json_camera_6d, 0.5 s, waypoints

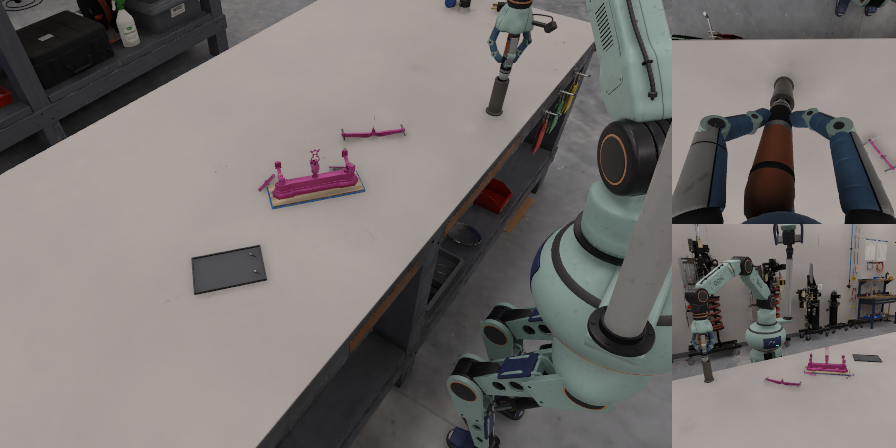R 450 -434 1337, 3 68 73, -92 30 -24, 22, tips 0 -25 145, 14 7 144, -14 6 144. Base. Camera 836, -1 -69 -73
{"arm": {"position": [0.450, -0.434, 1.337], "rotation": [0.387, 0.667, -0.636, -0.921, 0.304, -0.242], "gripper": 0.022, "thumb": [0.000, -0.025, 0.145], "index": [0.014, 0.007, 0.144], "middle": [-0.014, 0.006, 0.144]}, "base": [0.000, 0.000, 0.000]}

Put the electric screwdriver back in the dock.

{"arm": {"position": [0.450, -0.430, 1.341], "rotation": [0.387, 0.668, -0.636, -0.921, 0.305, -0.241], "gripper": 0.007, "thumb": [0.000, 0.005, 0.128], "index": [-0.010, -0.012, 0.125], "middle": [0.008, -0.013, 0.125]}, "base": [0.000, 0.000, 0.000]}
